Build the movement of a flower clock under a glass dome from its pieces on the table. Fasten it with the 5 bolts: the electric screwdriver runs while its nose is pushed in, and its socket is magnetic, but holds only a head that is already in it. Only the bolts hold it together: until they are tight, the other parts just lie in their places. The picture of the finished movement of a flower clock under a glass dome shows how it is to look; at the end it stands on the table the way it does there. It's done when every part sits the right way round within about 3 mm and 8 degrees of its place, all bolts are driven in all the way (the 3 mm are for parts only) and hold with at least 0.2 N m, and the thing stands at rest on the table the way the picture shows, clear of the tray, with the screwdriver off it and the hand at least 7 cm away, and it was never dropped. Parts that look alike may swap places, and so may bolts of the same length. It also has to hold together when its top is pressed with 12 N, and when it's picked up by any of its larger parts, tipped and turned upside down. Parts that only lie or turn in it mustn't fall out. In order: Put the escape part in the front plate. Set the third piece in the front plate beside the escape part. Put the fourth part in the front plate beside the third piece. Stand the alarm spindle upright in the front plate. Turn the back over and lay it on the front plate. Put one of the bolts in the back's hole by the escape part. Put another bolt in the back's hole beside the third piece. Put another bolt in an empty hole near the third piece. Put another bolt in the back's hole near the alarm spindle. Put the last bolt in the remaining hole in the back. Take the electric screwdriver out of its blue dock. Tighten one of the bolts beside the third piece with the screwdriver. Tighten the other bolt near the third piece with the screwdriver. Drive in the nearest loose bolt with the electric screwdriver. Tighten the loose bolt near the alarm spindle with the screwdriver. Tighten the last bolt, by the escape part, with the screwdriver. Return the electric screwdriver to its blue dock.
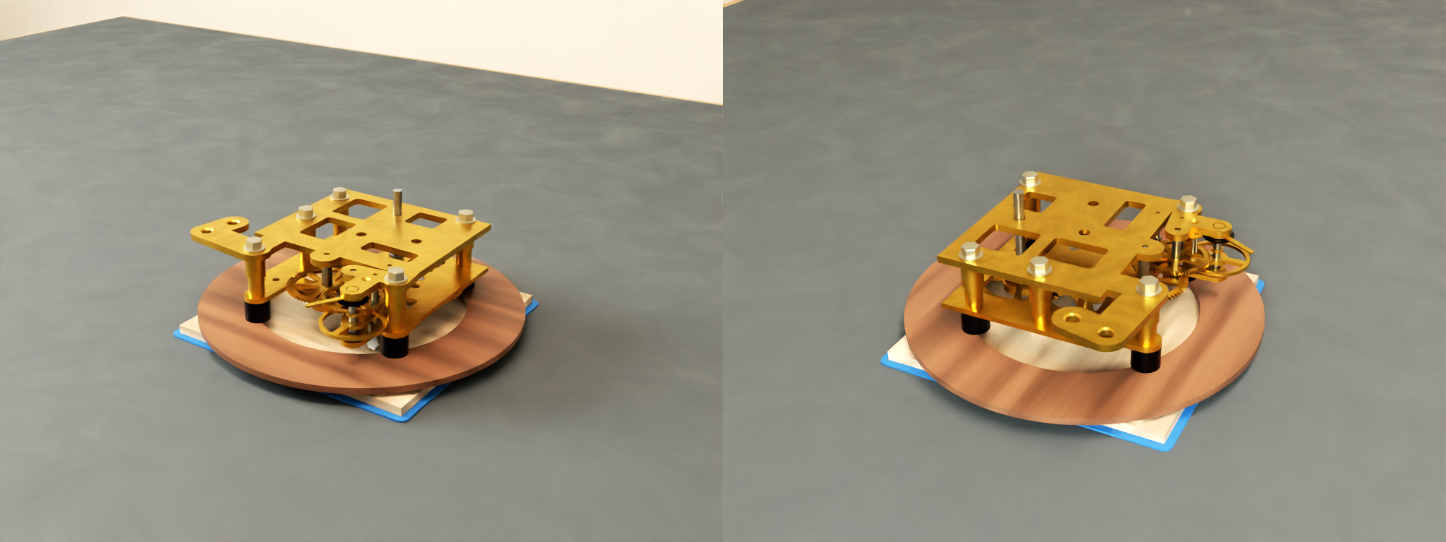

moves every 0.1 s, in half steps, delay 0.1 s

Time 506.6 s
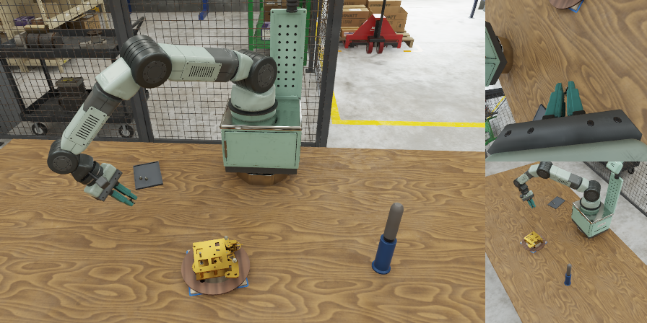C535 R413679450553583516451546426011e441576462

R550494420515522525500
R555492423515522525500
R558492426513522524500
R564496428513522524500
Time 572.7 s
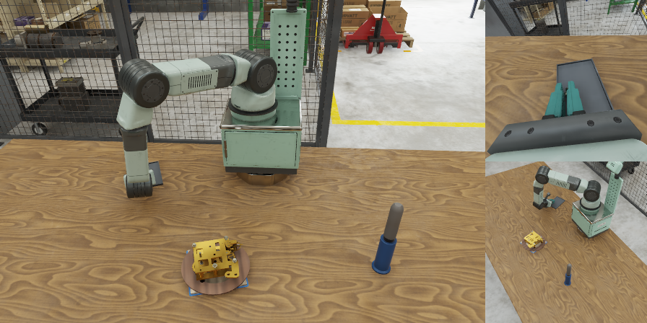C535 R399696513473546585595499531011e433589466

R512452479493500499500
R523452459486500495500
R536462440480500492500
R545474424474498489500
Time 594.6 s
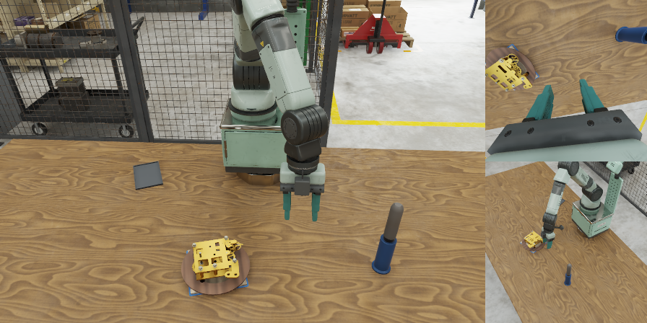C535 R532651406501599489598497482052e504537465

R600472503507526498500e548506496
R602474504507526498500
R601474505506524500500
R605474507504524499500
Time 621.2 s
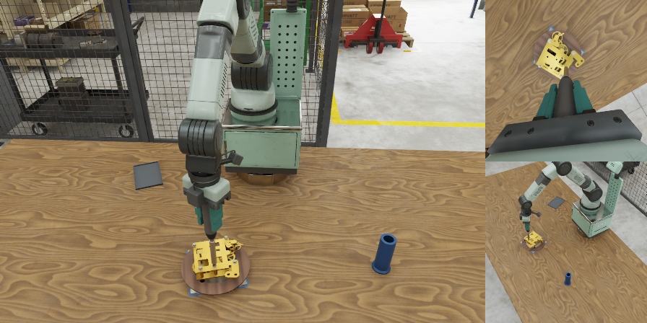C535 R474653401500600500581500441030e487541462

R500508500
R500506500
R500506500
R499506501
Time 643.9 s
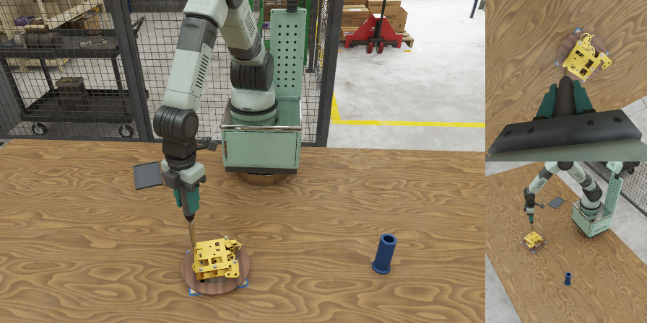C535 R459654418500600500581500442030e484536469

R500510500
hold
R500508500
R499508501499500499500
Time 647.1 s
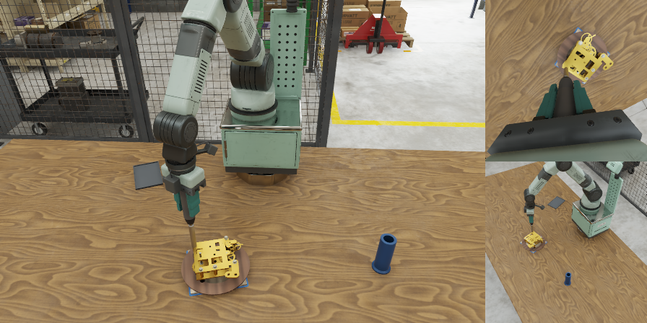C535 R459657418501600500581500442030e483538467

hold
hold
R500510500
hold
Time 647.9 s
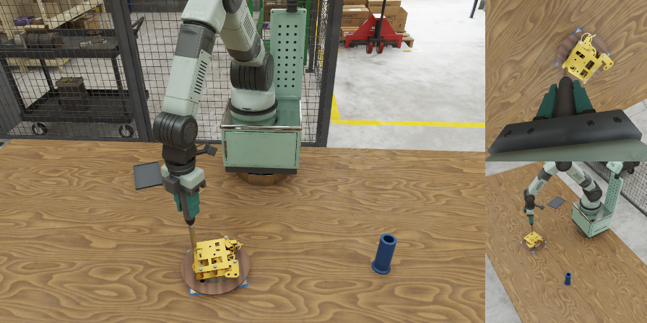C535 R459658418501600500581500442030e482538467

hold
hold
hold
hold
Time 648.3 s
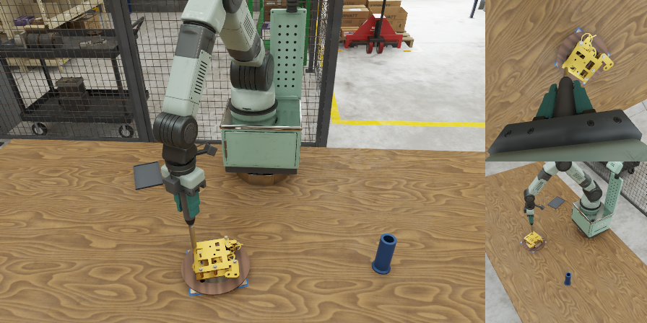C535 R459658418501600500581500442030e482538467

hold
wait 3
R500506500
R501498501
R501484501
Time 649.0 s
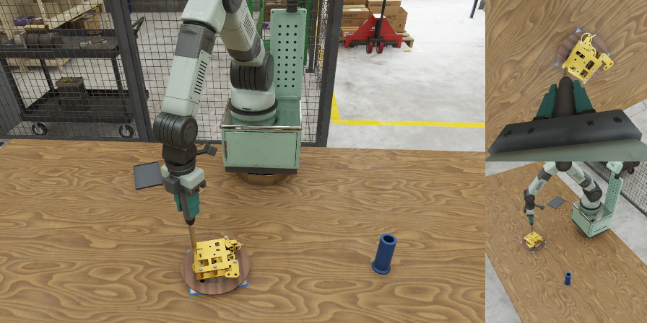C535 R459657418500600500581500442030e483538467

R501468501
R511458503
R531458508
R553470515
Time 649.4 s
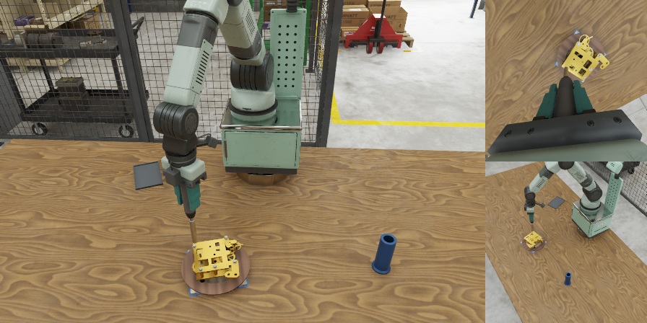C535 R462650419501600500581499441030e486534472

R567486517
R570494517
R561500517
R547502512
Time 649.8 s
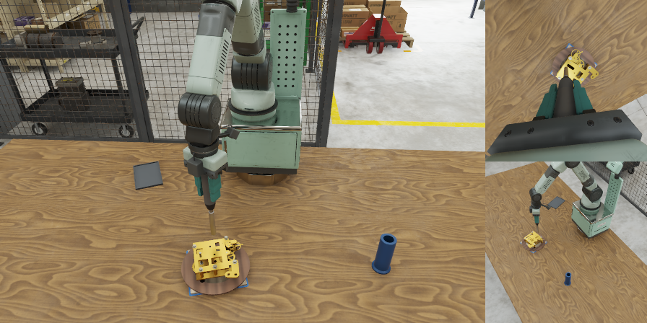C535 R474649422500600500581500442030e491530475

R533508509
R520510505
R509512503
R503510500
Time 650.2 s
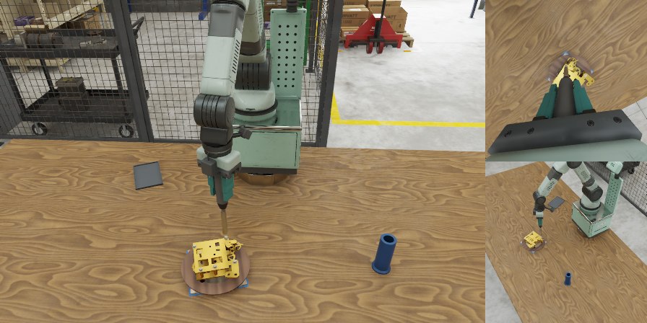C535 R480651424500600500581499442030e494530475

R500508500
R500504500
hold
R500500500
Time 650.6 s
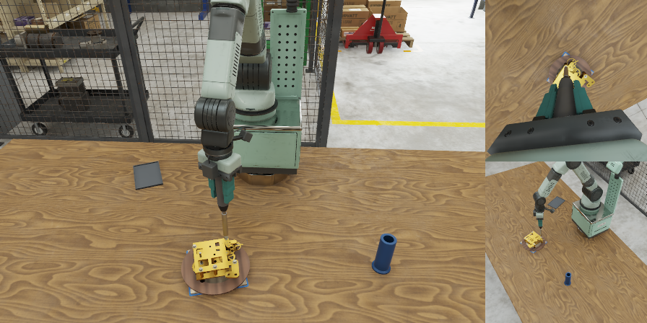C535 R480652424501600500581499442030e494530474

hold
hold
hold
hold
hold
hold
hold
hold
hold
hold
R500498500
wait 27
R500500500
R500504500501500501500
R500508500
R500508500
R500506500
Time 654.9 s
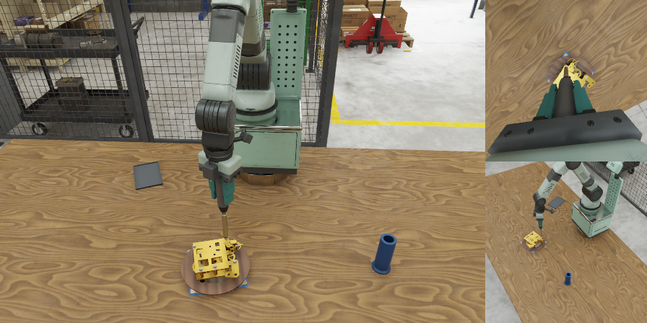C535 R480653424500600500581500442030e494531473

R500506500
R500506500
R499508501
R499508501
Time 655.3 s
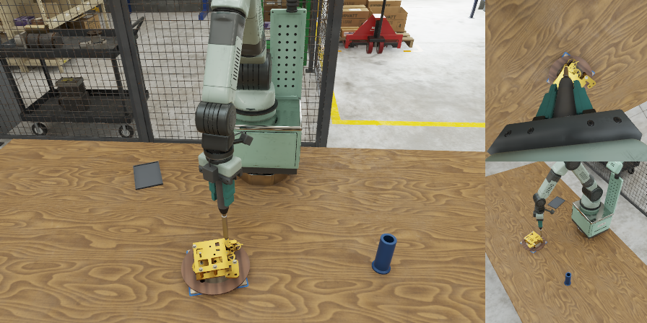C535 R480655424500600501581500442030e494532472

R500508500
hold
R501508501
hold
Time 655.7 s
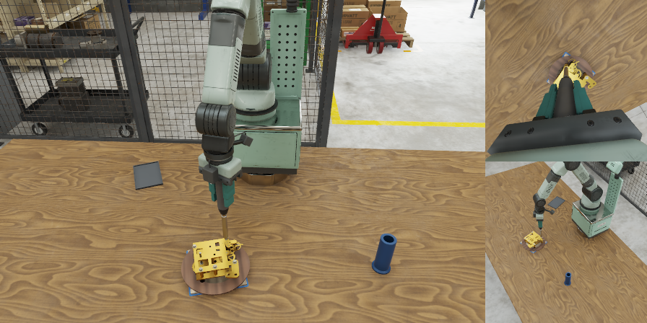C535 R480655424500600501581501442030e494532472

R499508501
hold
R500506500
R500508500
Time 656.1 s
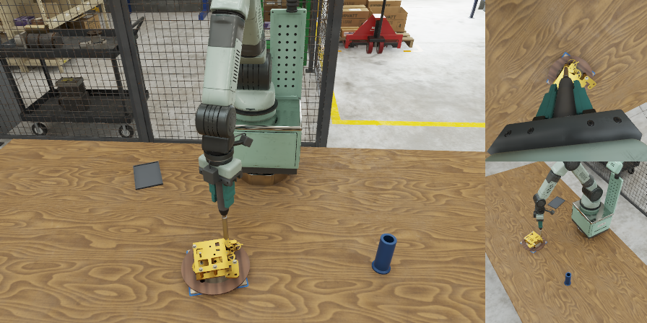C535 R480656424500600500581500442030e494532472

hold
hold
R500508500
hold
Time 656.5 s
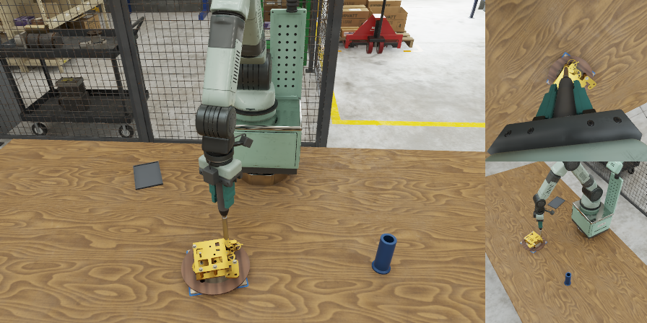C535 R480656424500600501581500442030e494532471

R499508501
R499508501
hold
R500508500
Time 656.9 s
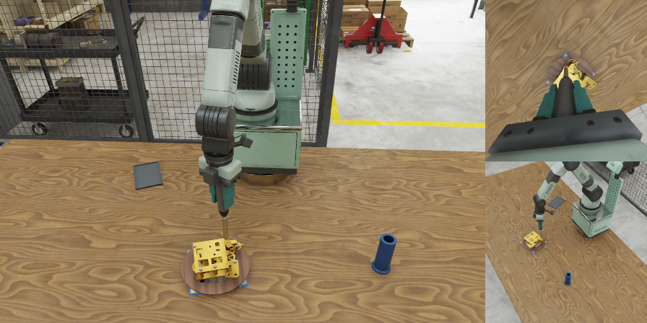C535 R480657424501600500581500442030e494533471

hold
R500510500
hold
hold
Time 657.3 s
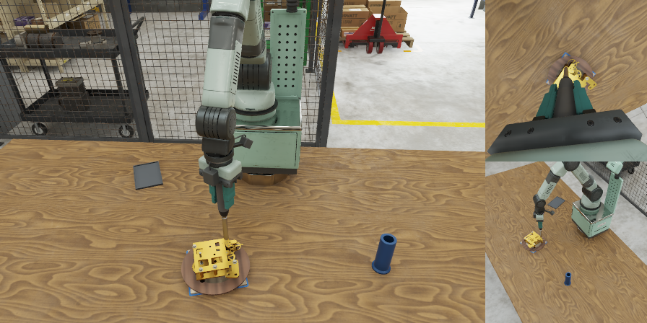C535 R480657424500600501581500442030e494533471

hold
hold
R499510501
hold
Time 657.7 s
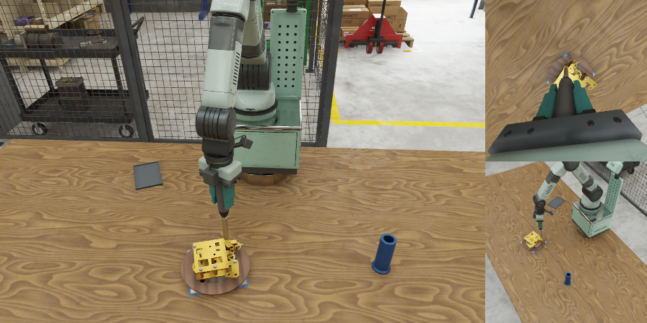C535 R480657424500600501581500442030e494533471

hold
hold
hold
R500510500
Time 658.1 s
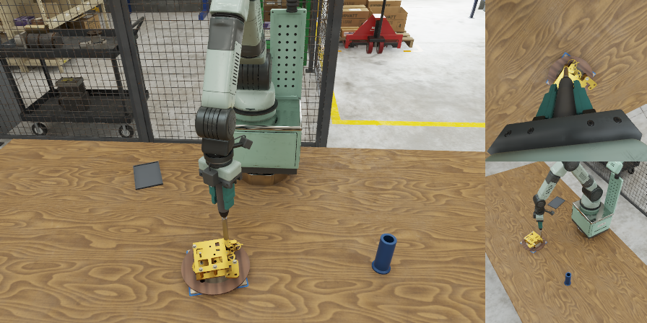C535 R480657424501600501581500442030e493533471

hold
hold
hold
hold
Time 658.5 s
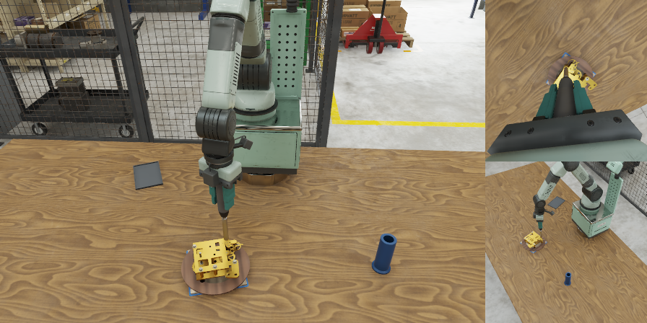C535 R480657424500600501581500442030e494533470

R500510503
hold
hold
hold
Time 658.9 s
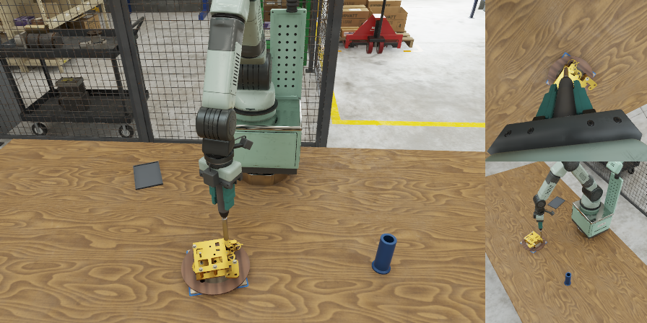C535 R480658424500600500581500442030e494533470

R500510500
hold
hold
hold
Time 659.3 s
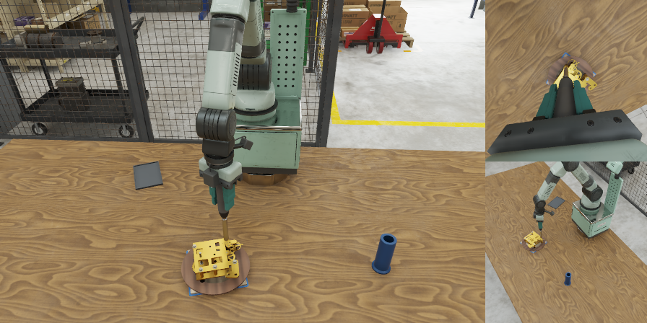C535 R480658424500600501581500442030e494533470

hold
R499508501499502501500
hold
hold
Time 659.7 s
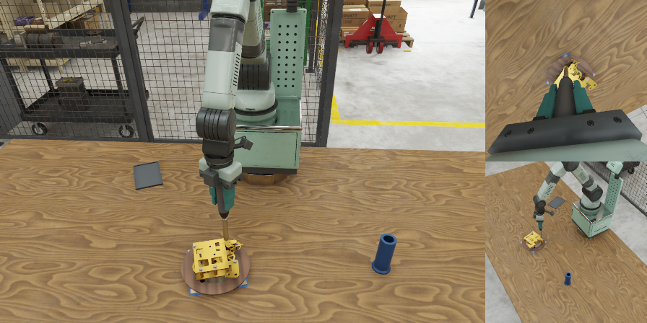C535 R480658424500600500581500441030e494533470

Re511506491
hold
R500508500
hold
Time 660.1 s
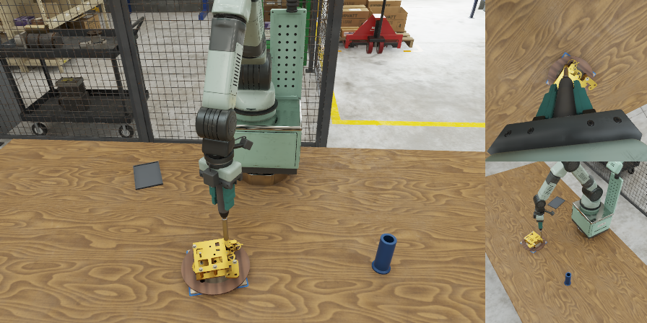C535 R480658424500600500581500441030e495533470

hold
hold
hold
hold
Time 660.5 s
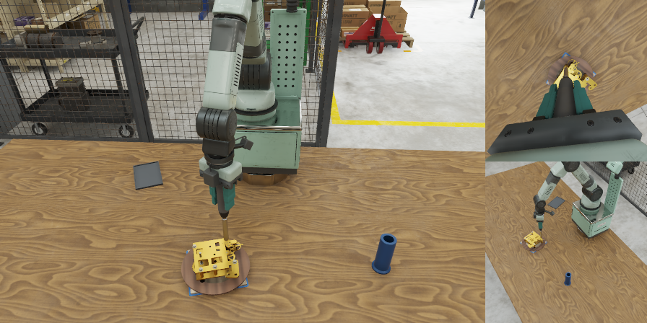C535 R480658424500600500581500441030e495533470

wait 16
R499504501
R500496500
R500482500
R500466500
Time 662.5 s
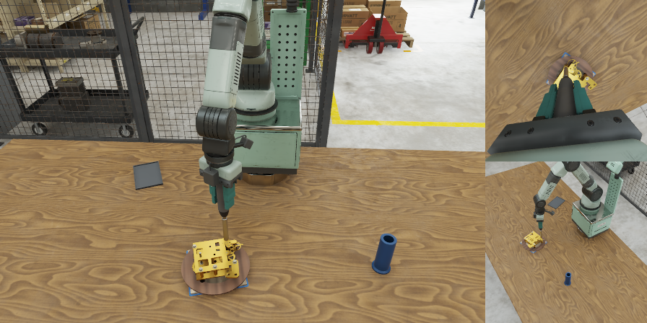C535 R480656424500600500581500441030e495532471

R508452500
R528446494
R554450491
R579466487
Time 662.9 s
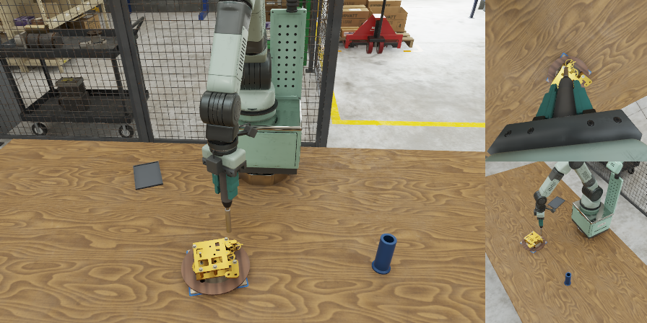C535 R486646423500600500581500441030e499528478

R595480486
R604486484
R604488484
R604488484
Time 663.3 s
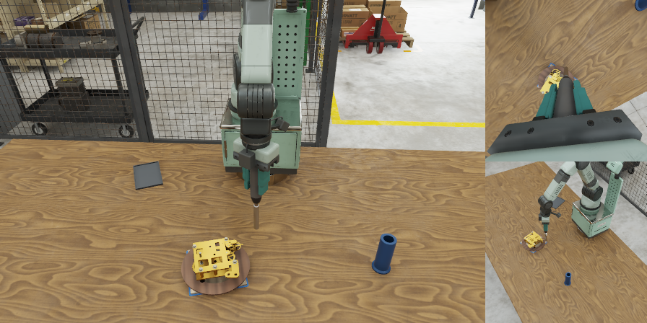C535 R504643420499600500581501441030e506527479

R603486483
R606484483
R603484483
R606486483
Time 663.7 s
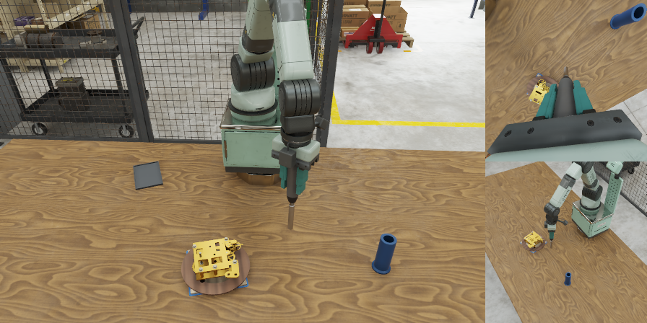C535 R528640417499600500581501441030e517529478

R606486483
R607486484
R604486484
R603486483
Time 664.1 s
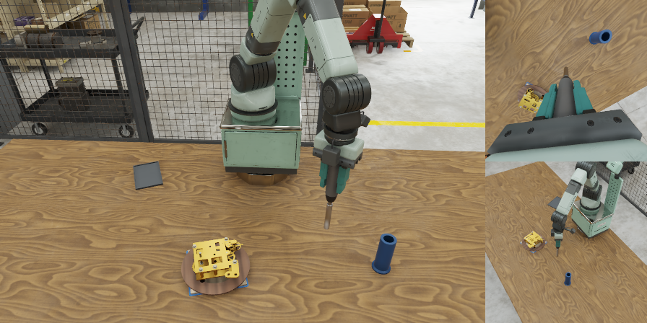C535 R551637413499600500581501441030e526533476

R603484483
R606486486
R604494484
R596508484
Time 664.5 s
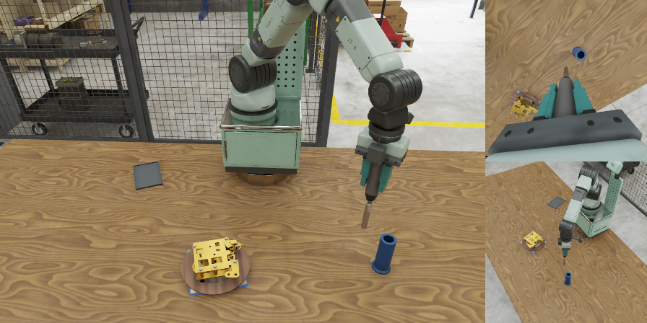C535 R573635410499600500581501441030e537539473

R576534487
R541570492
R511592497
R500592500
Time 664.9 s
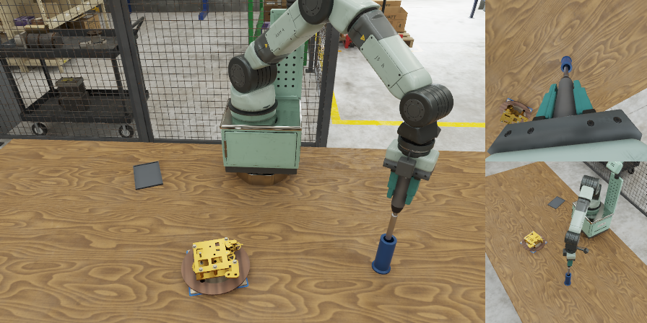C535 R583648408499600500581501441030e545548468

R497582500
R497568500
R499554499
R500540500
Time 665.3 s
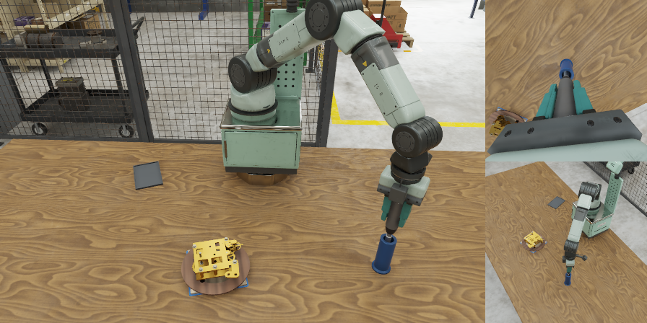C535 R583662408500600500581500441030e547554464

R500528500
R500518500
R500512500
R500508500
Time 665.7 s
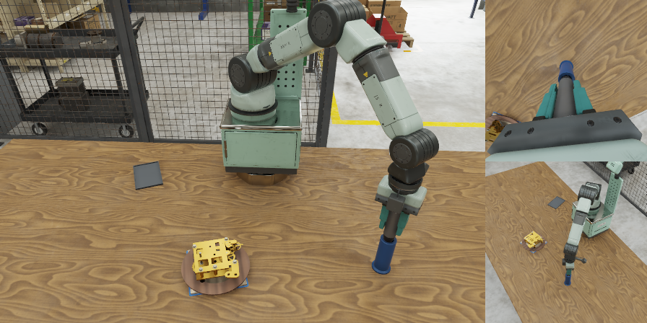C535 R583668408500600500581500441030e549558462

R500504500
hold
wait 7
R500502500500500500526
hold
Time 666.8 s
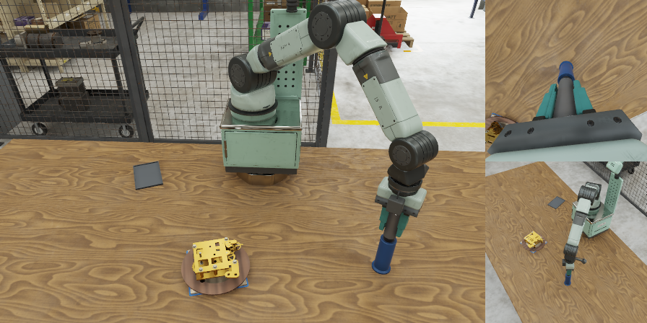C535 R583668408500600500581500441030e549558461

hold
hold
hold
R500500500
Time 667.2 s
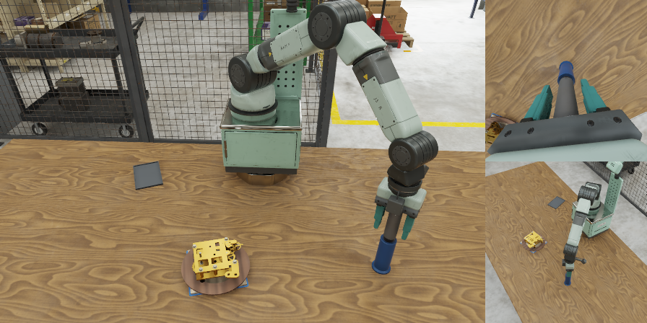C535 R583669408500600500581500441056e549558461

R500496500
R500486500
R500472500
R500458500
R500444500
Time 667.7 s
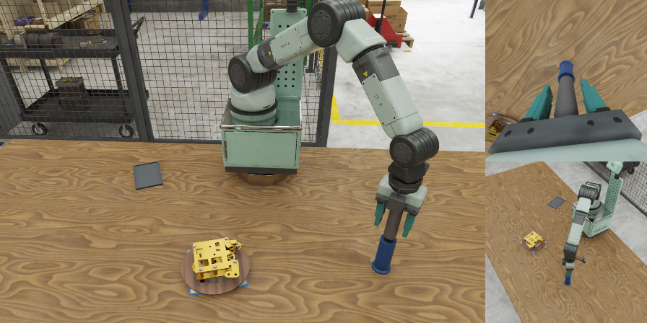C535 R583666408500600500581500441056e548557462

R500434500
R500432500
R500438500
R500448500
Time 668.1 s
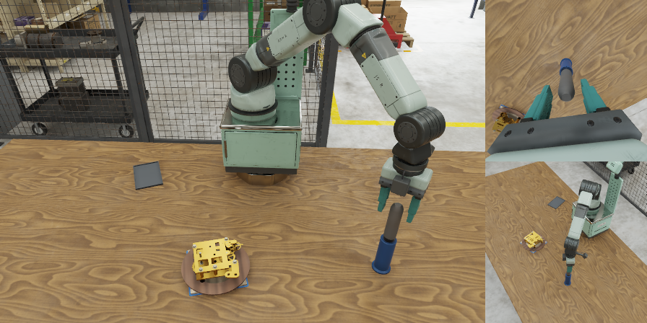C535 R583651408500600500581500441056e545549467

R500458500
R500472500
hold
hold
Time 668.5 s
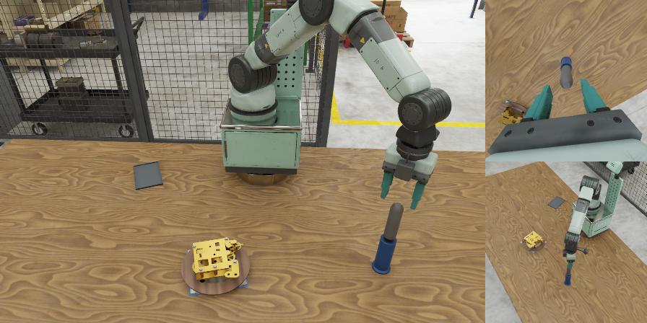C535 R583644408500600500581500441056e544547469

hold
R500500500
hold
hold
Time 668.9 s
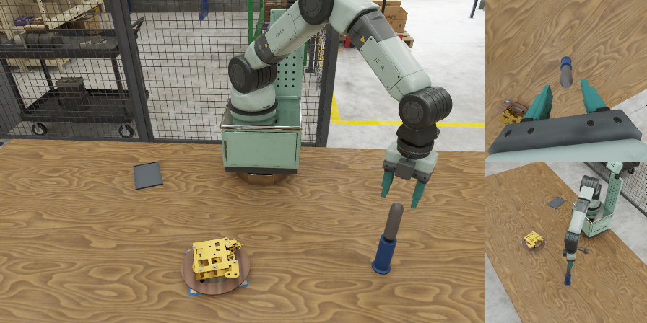C535 R583644408500600500581500441056e544547469

hold
hold
hold
hold
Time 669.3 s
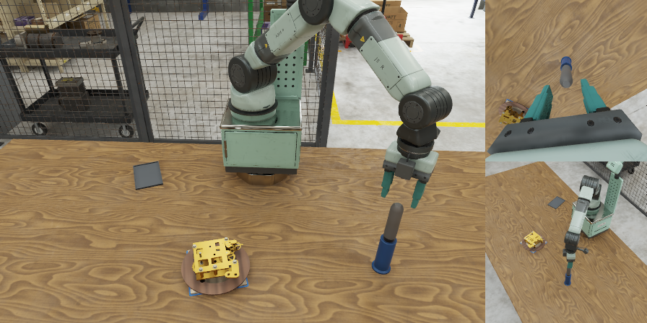C535 R583644408500600500581500441056e544547469

done
